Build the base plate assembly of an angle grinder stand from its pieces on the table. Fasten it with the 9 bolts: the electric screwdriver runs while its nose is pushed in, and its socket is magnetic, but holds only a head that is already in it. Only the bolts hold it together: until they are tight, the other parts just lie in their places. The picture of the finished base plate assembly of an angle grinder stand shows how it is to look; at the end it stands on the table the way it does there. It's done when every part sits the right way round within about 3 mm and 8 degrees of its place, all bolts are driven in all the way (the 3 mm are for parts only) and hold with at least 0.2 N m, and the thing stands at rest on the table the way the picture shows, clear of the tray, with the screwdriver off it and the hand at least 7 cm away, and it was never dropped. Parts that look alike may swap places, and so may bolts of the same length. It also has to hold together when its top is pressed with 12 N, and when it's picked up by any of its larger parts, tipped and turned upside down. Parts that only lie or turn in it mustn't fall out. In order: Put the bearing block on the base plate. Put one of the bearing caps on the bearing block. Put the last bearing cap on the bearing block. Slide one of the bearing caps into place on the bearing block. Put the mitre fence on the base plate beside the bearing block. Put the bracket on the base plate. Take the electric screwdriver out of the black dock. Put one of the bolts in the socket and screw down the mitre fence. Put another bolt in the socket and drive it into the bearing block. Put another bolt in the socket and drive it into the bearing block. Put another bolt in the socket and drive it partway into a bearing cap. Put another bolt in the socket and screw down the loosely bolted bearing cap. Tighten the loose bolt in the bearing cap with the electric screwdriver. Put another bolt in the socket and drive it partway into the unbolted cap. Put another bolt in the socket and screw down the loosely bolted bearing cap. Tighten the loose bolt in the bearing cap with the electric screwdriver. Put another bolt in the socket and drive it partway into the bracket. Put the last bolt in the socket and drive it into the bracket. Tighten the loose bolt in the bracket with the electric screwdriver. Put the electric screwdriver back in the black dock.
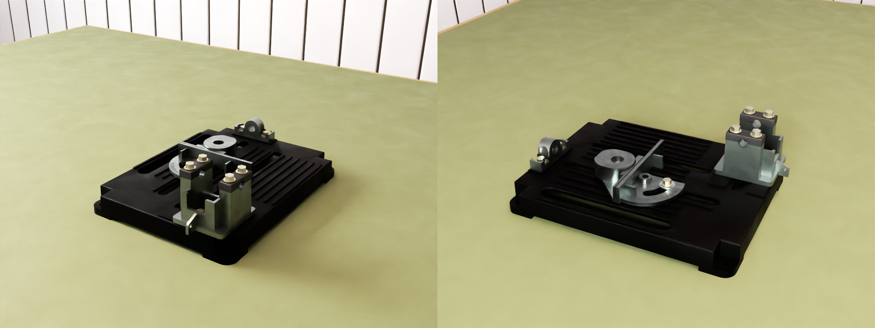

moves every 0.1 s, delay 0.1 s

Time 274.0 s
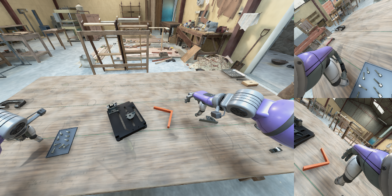C541 R559591338493597525468474591070t515504625i524589625m506589626r490540566e620550247 L369610307501600502593500464019t517476607i517429607m507455563r490457556e382567222 E495541

hold
hold
hold
hold
hold
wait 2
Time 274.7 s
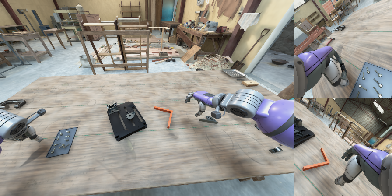C541 R559591338493597525468474591070t515504625i524589625m506589626r490540566e620550247 L369610307500600502593500464019t517476607i517429607m507455563r490457556e382567222 E495541

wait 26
L505499505500502499500
L513497513500504498500
L523496523500507496500
L532496532501509496500
L537496535501511496500
L539495536501512496500
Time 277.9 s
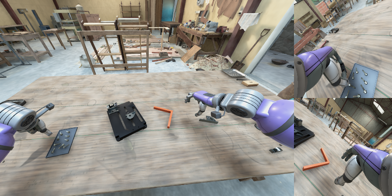C541 R559591338493597525468474591070t515504625i524589625m506589626r490540566e620550247 L379608317505600502589496455019t517476607i517429607m507455563r490457556e386571230 E495541

L541495536502512497500
L543496535502512498500
L545496534502512498500
L545495533502512499500
L546495533503513500500
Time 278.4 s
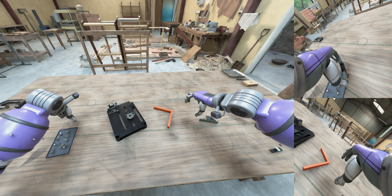C541 R559591338493597525468474591070t515504625i524589625m506589626r490540566e620550247 L401606335511599502577493437019t517476607i517429607m507455563r490457556e395576248 E495541

L544495532503513501500e520500528
L544495531503513501500
L545494529504513501500
L540496524503511502500
L535498520503510502500
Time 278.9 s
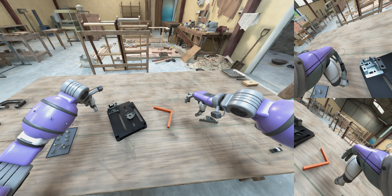C541 R559591338493597525468474591070t515504625i524589625m506589626r490540566e620550247 L426603352510599504560497420019t517476607i517429607m507455563r490457556e407577263 E495541

L524505514502507501500
L512513507
L504514502
L500507500501500500500
hold
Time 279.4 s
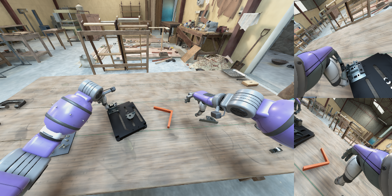C541 R559591338493597525468474591070t515504625i524589625m506589626r490540566e620550247 L437607358508600505551500414019t517476607i517429607m507455563r490457556e414578268 E495541

hold
L500500500
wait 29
Lt500493497
hold
Li500506499
hold
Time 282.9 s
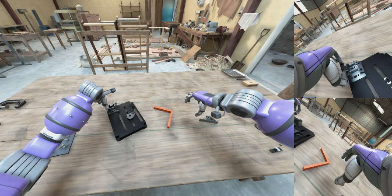C541 R559591338493597525468474591070t515504625i524589625m506589626r490540566e620550247 L437607358508599506551501414019t517476606i517429607m507455563r490457556e414578267 E495541

hold
hold
Li501507497
hold
hold
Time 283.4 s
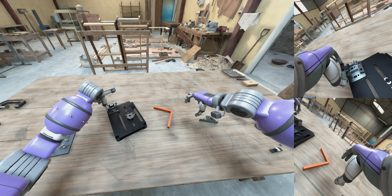C541 R559591338493597525468474591070t515504625i524589625m506589626r490540566e620550247 L437607358508599506551501414019t517476606i517429608m507455563r490457556e414578267 E495541

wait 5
Lt500493498
hold
hold
hold
hold
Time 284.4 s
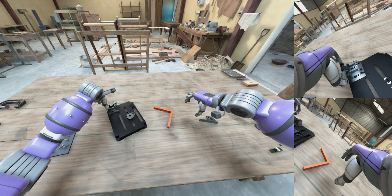C541 R559591338493597525468474591070t515504625i524589625m506589626r490540566e620550247 L437607358508599506551501414019t516476606i517429608m507455563r490457556e414578267 E495541

L501501499500501498500
L502502499499502495500
L502504499499502495500
L502507499
L501507499500501499500
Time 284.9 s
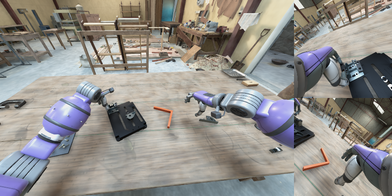C541 R559591338493597525468474591070t515504625i524589625m506589626r490540566e620550247 L438608358514599505549498413019t516476606i517429608m507455563r490457556e414579267 E495541

hold
hold
hold
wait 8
Lt501494499
hold
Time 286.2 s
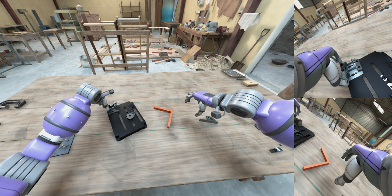C541 R559591338493597525468474591070t515504625i524589625m506589626r490540566e620550247 L438610358514599505549497413019t516476606i517429608m507455563r490457556e414580266 E495541

hold
hold
Lt500493498
hold
hold
hold
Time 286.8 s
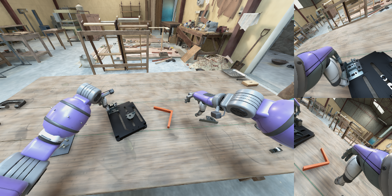C541 R559591338493597525468474591070t515504625i524589625m506589626r490540566e620550247 L438610358514599505549497413019t517476607i517429607m507455563r490457556e414580266 E495541

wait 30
L500502500
L501503500
hold
hold
hold
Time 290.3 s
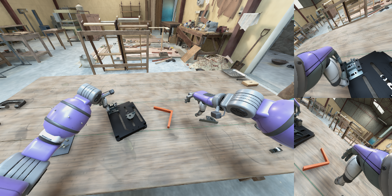C541 R559591338493597525468474591070t515504625i524589625m506589626r490540566e620550247 L438610358514599505549497413019t517476607i517430607m507455563r490457556e414580266 E495541

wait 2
Lt501495498i501505498
Lt500498500i500502500
Lt500501500i500499500
Lt500502500
Li500498500
Lt500502500i500498500
Lt499502500i499497500
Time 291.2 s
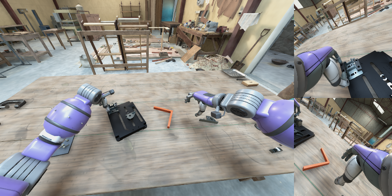C541 R559591338493597525468474591070t515504625i524589625m506589626r490540566e620550247 L438610358514599505549497413021t517478607i517428607m507455563r490457556e414580266 E495541

Lt499504500i499496500m500501503r500501503
Lm500501506r500501505
Lm500500506r500501505
Lm500500506r500501505
Lm500500505r500501505
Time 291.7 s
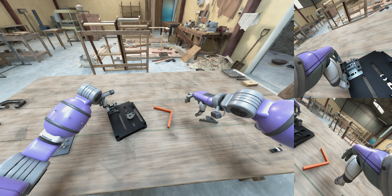C541 R559591338493597525468474591070t515504625i524589625m506589626r490540566e620550247 L438610358514599505549497413027t516482607i516424607m507456569r490458561e414580266 E495541

Lm500501504r500501504
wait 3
Lt500501500i500499500
L500496500
L500491500t500501500
L499485501e496492505
